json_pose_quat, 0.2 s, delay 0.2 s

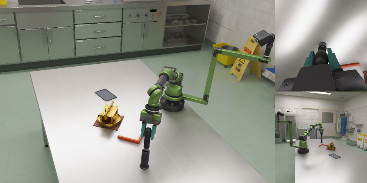R 640 30 201, 28 1 -96, 5 -100 0, 38. Camera 1715 333 1079, -82 -28 -50, -36 93 7
{"arm": {"position": [0.640, 0.030, 0.201], "rotation": [0.004, -0.989, -0.023, -0.144], "gripper": 0.038}}

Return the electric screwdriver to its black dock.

{"arm": {"position": [0.640, 0.029, 0.188], "gripper": 0.000}}
